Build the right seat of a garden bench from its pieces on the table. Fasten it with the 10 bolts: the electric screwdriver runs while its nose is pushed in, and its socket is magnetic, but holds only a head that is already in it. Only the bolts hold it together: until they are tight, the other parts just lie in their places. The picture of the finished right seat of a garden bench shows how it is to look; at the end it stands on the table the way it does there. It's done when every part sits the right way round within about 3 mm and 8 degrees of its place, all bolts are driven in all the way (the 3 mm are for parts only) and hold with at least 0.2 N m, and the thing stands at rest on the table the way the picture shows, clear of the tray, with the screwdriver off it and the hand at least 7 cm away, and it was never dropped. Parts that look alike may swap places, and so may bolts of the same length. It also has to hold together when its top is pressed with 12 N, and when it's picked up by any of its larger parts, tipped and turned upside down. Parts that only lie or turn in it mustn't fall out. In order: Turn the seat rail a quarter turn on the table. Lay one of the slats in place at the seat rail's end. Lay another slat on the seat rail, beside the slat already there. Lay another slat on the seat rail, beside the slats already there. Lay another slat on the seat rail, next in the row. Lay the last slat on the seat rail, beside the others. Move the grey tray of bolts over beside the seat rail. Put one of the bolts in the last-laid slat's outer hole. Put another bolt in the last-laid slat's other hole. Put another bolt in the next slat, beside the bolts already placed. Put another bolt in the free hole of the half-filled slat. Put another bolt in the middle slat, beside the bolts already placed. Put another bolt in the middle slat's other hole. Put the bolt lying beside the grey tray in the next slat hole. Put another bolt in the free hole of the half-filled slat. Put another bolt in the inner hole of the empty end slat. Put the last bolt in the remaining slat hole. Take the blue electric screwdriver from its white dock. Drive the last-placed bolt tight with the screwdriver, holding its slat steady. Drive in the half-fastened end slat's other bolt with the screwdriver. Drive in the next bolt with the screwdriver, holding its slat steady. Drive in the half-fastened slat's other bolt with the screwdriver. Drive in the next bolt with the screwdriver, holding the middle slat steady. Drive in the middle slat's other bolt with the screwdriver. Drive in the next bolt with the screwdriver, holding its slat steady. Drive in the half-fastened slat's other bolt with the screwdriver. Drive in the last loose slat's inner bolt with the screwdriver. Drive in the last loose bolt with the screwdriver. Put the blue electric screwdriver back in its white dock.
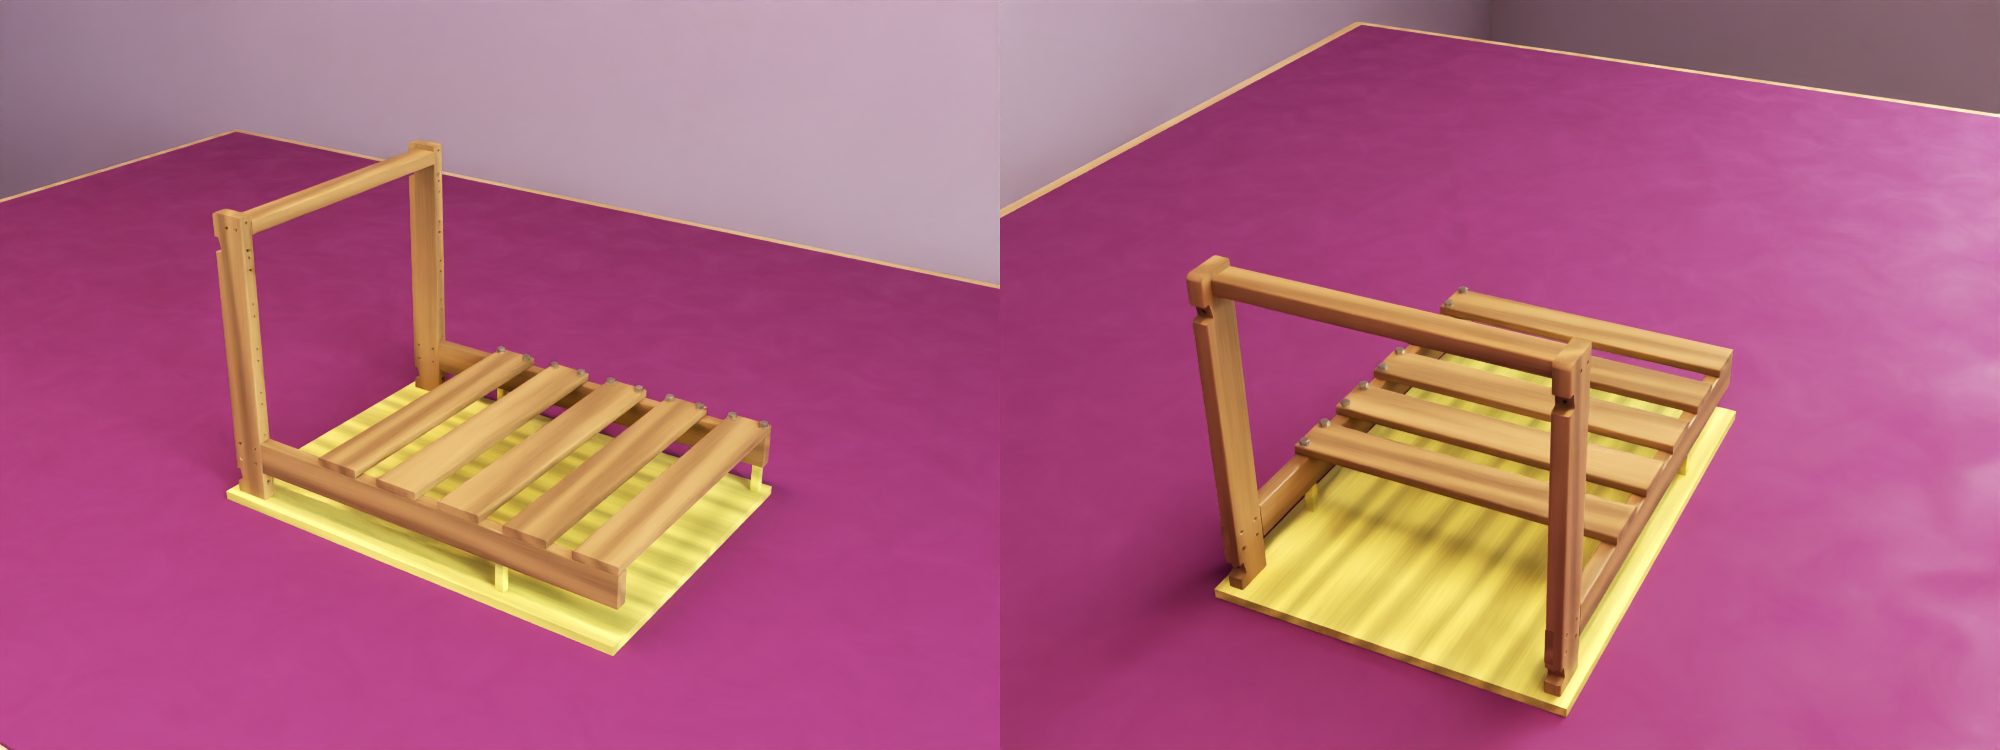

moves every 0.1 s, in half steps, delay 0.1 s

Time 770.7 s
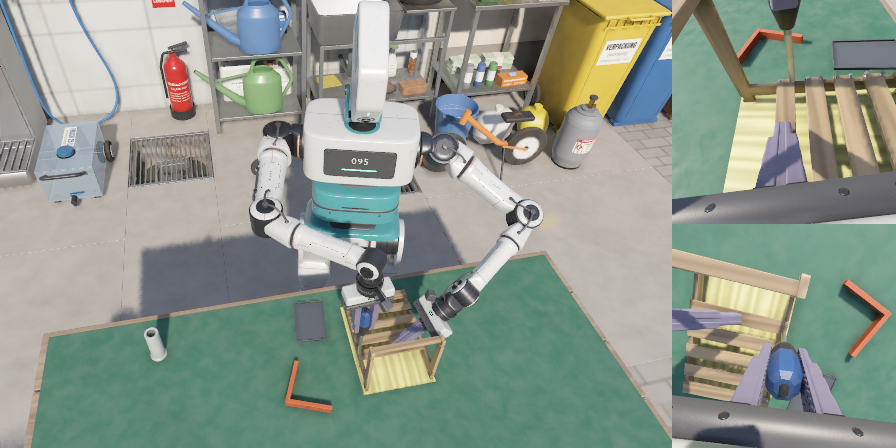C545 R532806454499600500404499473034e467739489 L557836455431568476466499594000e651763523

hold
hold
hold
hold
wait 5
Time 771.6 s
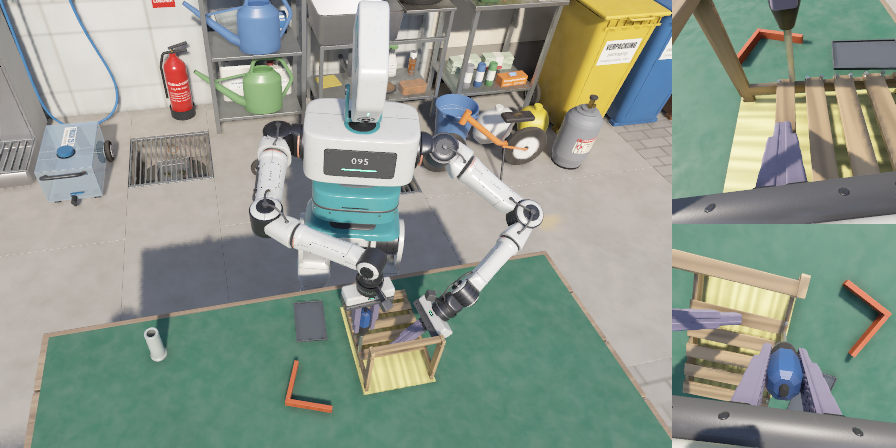C545 R532806454499600500404499473034e467739489 L557836455431568476466499594000e651763523

hold
hold
hold
hold
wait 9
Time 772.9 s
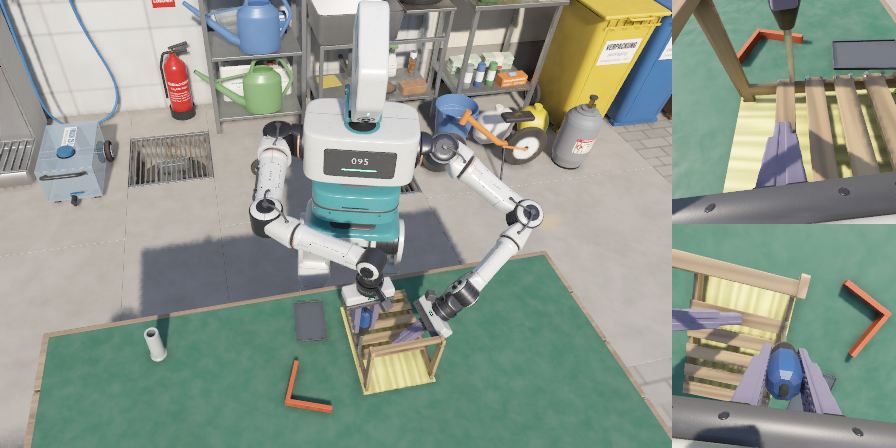C545 R532806454499600500404499473034e467739489 L557836455431568476466499594000e651763523

hold
hold
hold
hold
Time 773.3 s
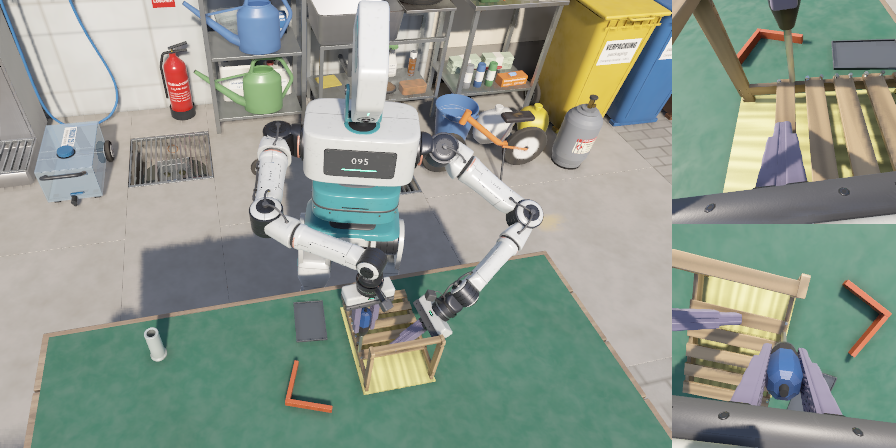C545 R532806454499600500404499473034e467739489 L557836455431568476466499594000e651763523

R500502500
R500488500
R500478500
R500468500
R500470500
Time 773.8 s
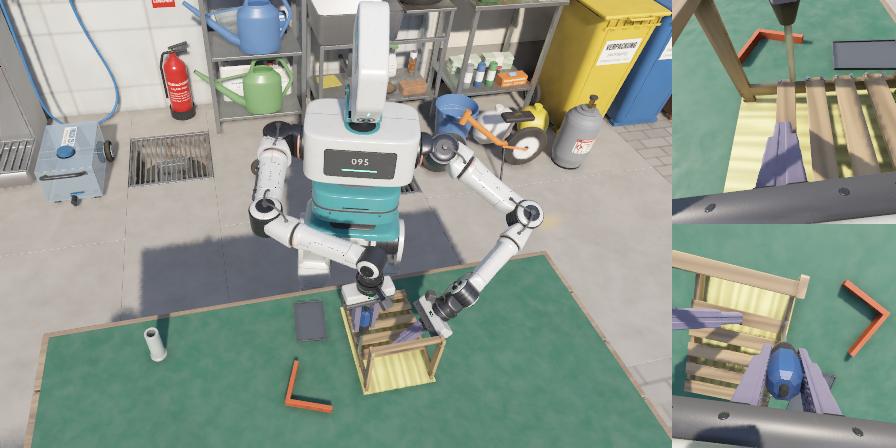C545 R532803454500600500404500473034e467738489 L557836455430568476466499594000e651763523

R500482500
R501492503 L501502503
R500494506 L500498506
R498496510 L498494518501502498500
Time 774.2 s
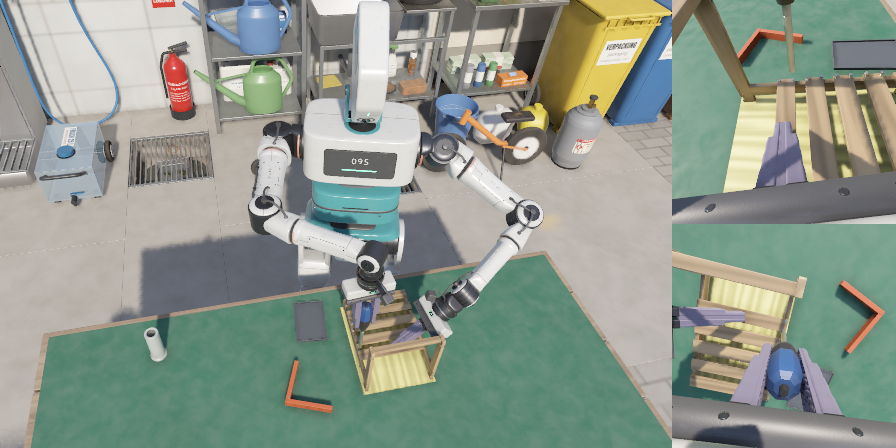C545 R532799454500600500404500473034e467735489 L557836455431568476466499594000e651763523

R498496512 L493492536500504500500
R497498514 L491494548500506500500
R497498514 L489498549501506498500
R498500512 L491504535
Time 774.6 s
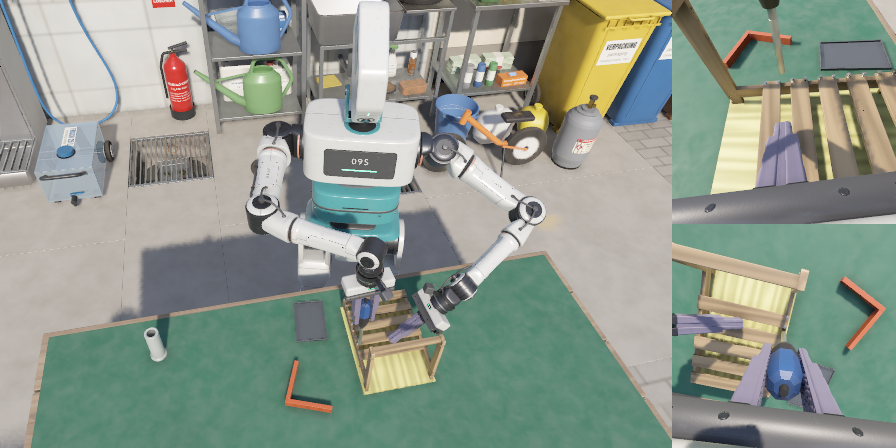C545 R532799457500600500404500473034e465735489 L556835462430568478469499595000e653762526

R498502512 L494508517502502501500
R498502512 L497510508
R497502509 L499508502
R498500506502500501500 L497504501
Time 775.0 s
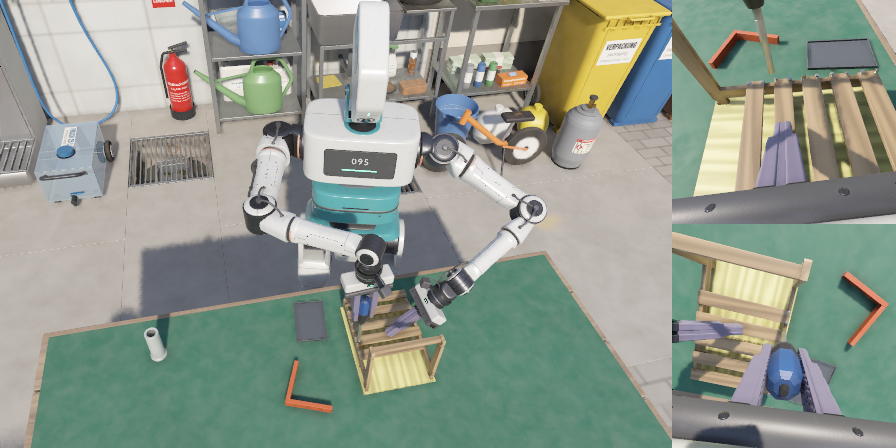C545 R531799459500600500404500473034e464736489 L555836467430569480471498596000e654762527

R499500502
hold
L502506501
hold
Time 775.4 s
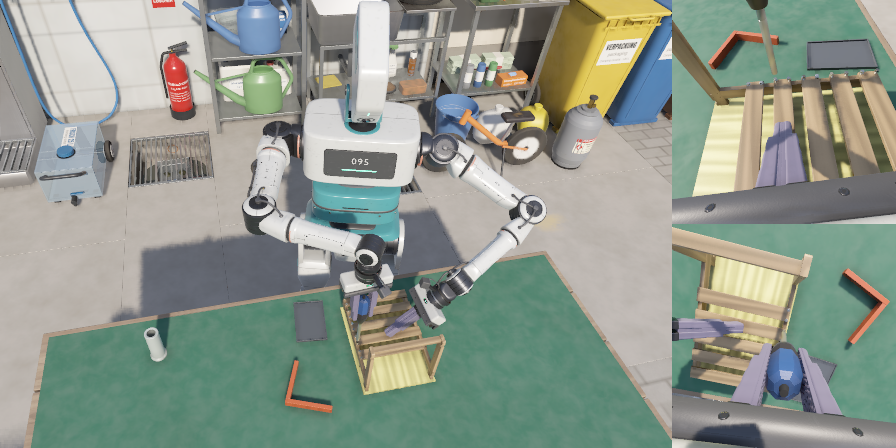C545 R531800460499600501404500473034e463736489 L554836467430569480471498596000e654762527

R502498501
hold
hold
hold
